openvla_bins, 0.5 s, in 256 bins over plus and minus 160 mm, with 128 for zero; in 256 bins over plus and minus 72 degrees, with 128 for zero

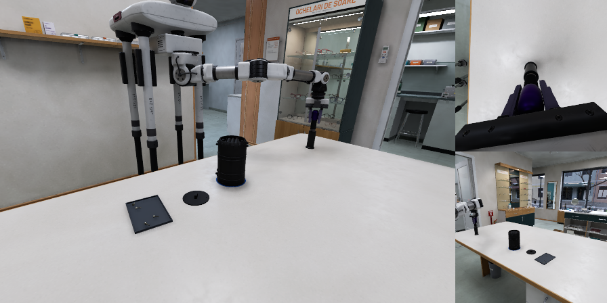R 477 -169 1170, -1 94 34, 94 12 -30, 35. Base. Camera 377, 3 -94 -34

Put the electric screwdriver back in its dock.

128 128 128 128 128 128 130 128 128 128
